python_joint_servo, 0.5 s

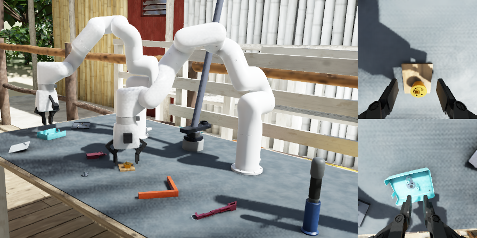R joints 25 15 -65 134 20 42 -139, 402 -605 92, 0 0 -100, 100 -8 0, 23. L joints 91 30 -46 123 34 41 -101, 397 -18 36, -1 1 -100, -84 55 1, 73. Camera 1287 1016 518, -74 -64 -22, -66 75 4
right.servo_j([0.442, 0.256, -1.126, 2.330, 0.354, 0.729, -2.425])
right.gripper.move(0.023)
left.servo_j([1.596, 0.525, -0.808, 2.150, 0.589, 0.709, -1.759])
left.gripper.move(0.073)

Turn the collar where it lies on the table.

left.servo_j([1.561, 0.555, -0.767, 2.150, 0.624, 0.672, -1.785])
